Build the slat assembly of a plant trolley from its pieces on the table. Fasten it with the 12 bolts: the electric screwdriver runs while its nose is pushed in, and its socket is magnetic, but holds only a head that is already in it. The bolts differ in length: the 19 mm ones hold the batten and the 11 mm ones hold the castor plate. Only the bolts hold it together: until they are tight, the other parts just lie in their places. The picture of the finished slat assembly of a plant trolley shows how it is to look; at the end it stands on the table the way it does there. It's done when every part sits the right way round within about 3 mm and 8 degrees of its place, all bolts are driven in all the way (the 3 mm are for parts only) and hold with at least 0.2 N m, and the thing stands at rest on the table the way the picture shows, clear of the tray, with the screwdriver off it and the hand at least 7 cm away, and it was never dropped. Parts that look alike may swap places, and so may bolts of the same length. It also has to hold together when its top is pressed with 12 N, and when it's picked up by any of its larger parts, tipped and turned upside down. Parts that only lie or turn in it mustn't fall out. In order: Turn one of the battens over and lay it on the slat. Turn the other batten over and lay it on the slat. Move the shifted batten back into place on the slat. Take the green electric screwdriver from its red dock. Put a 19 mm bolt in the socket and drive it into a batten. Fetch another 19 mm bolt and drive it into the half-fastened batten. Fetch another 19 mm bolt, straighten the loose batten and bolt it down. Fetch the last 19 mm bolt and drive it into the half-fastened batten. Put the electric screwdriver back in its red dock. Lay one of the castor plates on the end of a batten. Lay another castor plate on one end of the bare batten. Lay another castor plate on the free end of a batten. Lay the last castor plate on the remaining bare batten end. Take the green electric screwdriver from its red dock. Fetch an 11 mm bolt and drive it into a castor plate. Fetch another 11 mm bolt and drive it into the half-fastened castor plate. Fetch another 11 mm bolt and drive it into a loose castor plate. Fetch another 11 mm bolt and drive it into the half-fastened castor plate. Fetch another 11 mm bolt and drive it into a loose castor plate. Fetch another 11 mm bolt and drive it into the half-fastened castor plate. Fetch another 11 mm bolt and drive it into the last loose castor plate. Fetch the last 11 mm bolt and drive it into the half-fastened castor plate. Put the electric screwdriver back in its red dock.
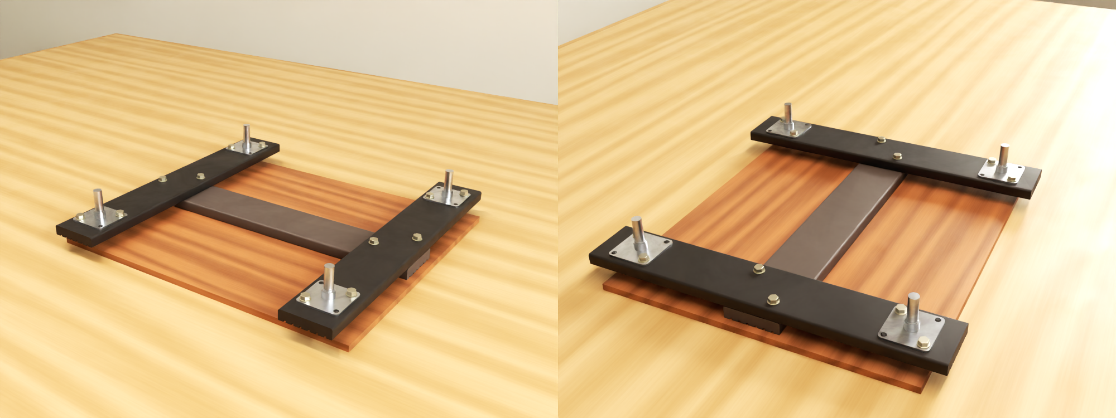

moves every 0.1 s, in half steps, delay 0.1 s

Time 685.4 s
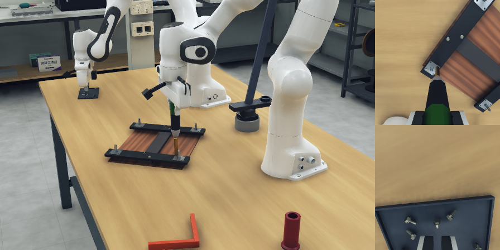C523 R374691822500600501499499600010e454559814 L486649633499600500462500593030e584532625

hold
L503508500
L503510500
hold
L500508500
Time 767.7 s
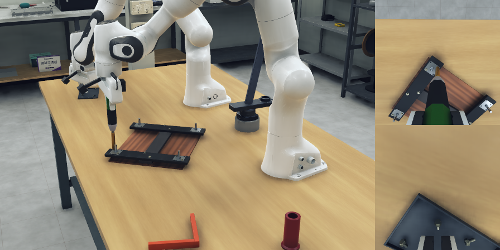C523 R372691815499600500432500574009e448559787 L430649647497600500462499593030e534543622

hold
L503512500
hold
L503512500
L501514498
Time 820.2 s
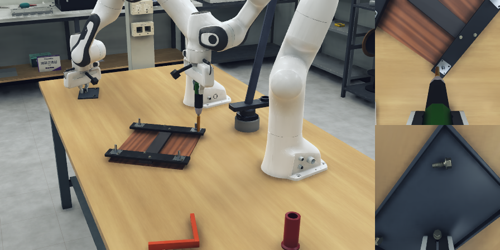C523 R369696825500600500433500426003e444564790 L507649686497600499462500593030e587533629

hold
hold
hold
hold
hold
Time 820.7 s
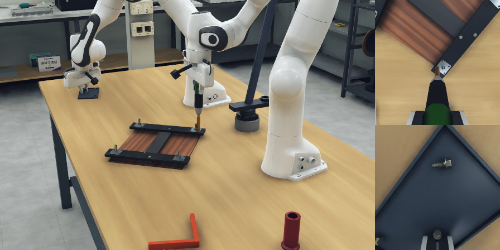C523 R369696825500600500433500426003e444564790 L507649686497600499462500593030e587533629

hold
R500494500 L501504498
R500482500 L501492498
R500460500 L501470498
R500438500 L501446498
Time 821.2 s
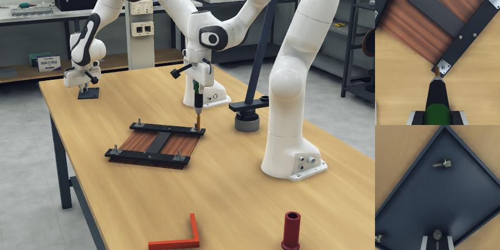C523 R369694825500600500433500426003e445563790 L507648686497600499462500593030e588533628

R505426486496502502500 L479430505
R517430465489504502500 L449432510
R530448440481508503500 L422440514
R540468415471510504500 L408448516
R547482401466512503500 L404452518
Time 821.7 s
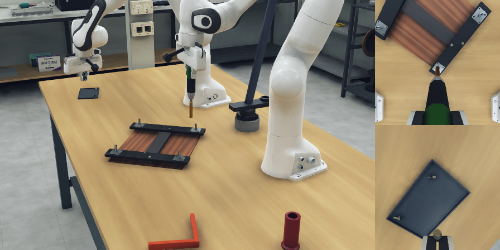C523 R372677818497600492431492428003e456551789 L497633688497600498462500593030e589533628

R548484400466512503500 L403452520
R548484397464512502500 L401452519502500501500
R548484397463512501500 L401454516
R548484397462510498500 L403454517
R548484400463510496500 L403452517
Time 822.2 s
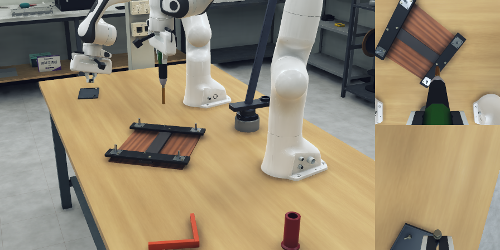C523 R385673791490592462424469443003e468542789 L471621693498600498463501593030e568533631

R548484400464508492500 L404452518
R548482397464506489500 L404452518
R548484397463504486500 L404454518
R550484398463504484500 L404456518502500501500
R551484399463502479500 L420474517
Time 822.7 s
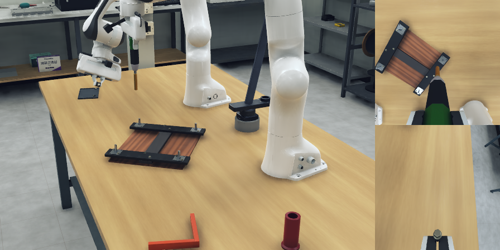C523 R398668763492576435418458462003e476539787 L445608697498600498462501593030e546539633

R551482399464498475500 L445502513
R553482400465496473500 L470520508
R553484400465494470500 L489522502
R552482402467492467500 L499514502
R552482402468488465500 L500506500
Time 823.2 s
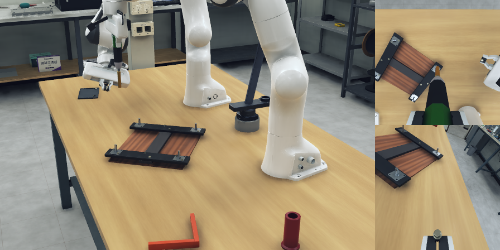C523 R413664736507552415409468473003e476539784 L431608700498600499462500593030e533545635

R553482400468486465500
R553484400469486464500
R548484407471486465500
R543484418475486470500
R532488437482490477500
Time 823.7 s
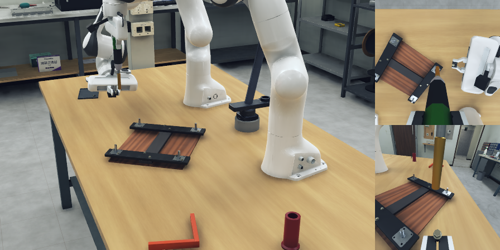C523 R426659710530521407406491468003e467544779 L431609700497600499462500593030e533545635

R520492458487494484500
R509496477492496490500
R504500491
hold
R500500500
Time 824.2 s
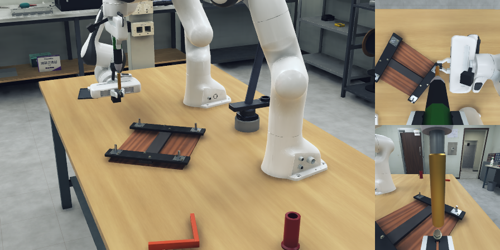C523 R432657700537507408407500462003e461548777 L431609700497600499462500593030e533545635

R500500500
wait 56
L503506500
L503512500
L501514498
L501510498
L500506500
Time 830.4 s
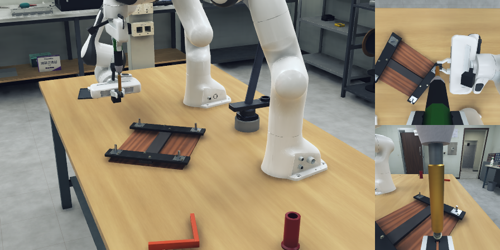C523 R432657700537507408407500463003e461548777 L432611700497600499462500593030e533545635

R500498500 L499502502
L499502502
L499502504
L499502504
L499502504
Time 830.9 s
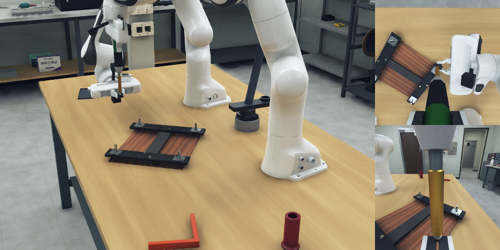C523 R432657700537507408407500463003e461548777 L431612700497600499462500593030e533546635

L499502502501500498500
hold
hold
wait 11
R500498500505500503500
R499498502511500505500 L503502500
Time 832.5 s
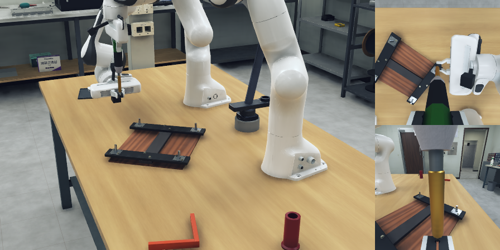C523 R432657700537507408407500462003e461548777 L431612701497600499462500593030e532546636

R499498502514500505500 L501502498
R499498502515500506500 L501506498
R499498502514500508500 L501508498
R497498500511500505500 L501508498
R497498500508500503500 L500508500
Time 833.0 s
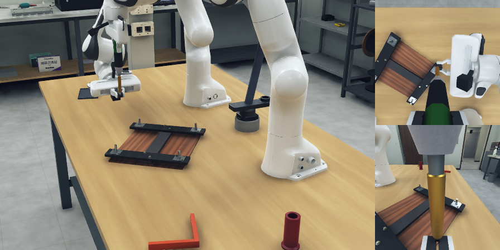C523 R431658700537521409407499462003e467544776 L432613700497600499463500593030e533546636

L500510500
R500496500 L500508503
L499510502
hold
L500506500
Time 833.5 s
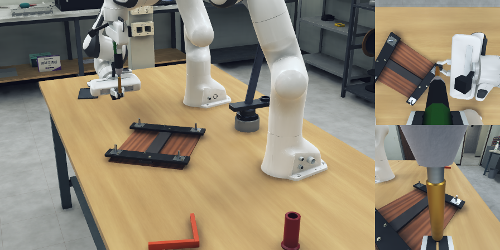C523 R431658701536524410407499462003e469543776 L431614701497600499462500593030e532546636

R500496500498500499500 L500500500
L502498501
L500498500
hold
hold
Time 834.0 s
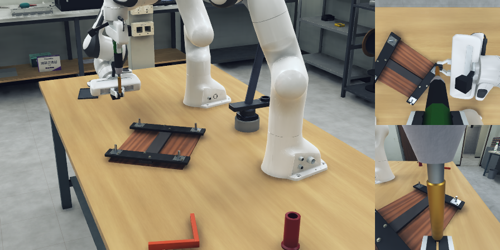C523 R431657701536524410407499462003e469543776 L432613700497600499462500593030e533546636

hold
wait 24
R500500500500500500514
R500500500500500500513
hold
hold
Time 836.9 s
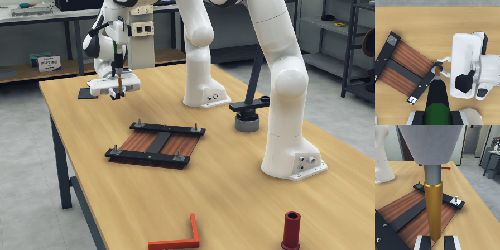C523 R431657701536524410407499462017e469543776 L432614701498600499463500593030e532546636

R498498503 L499496502
R494498513 L499488502
R488494528 L502482501
R481492548503502500500 L508482499
R475494568507504500500 L521490498
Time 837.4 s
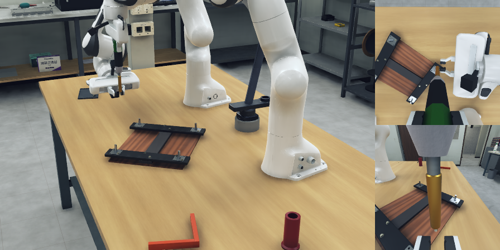C523 R429656705536524410407499463016e469543777 L432612701498600499462500593030e533546636

R468504585519512501500 L545506495
R465512595526518501500 L568520494
R463516598530522502500 L587528490
R463520601533524501500 L598532488
R463520601534524504500 L603534489
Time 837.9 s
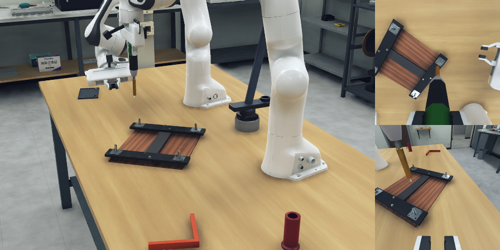C523 R420658729522543412403505478016e476539783 L448616699497600500462499593030e545539634

R463520601534526504500 L603534489
R464520600533526501500 L605532490
R463520598533526501493 L605532490
R463520601532526500500 L605534490
R465520602531526497500 L603534489
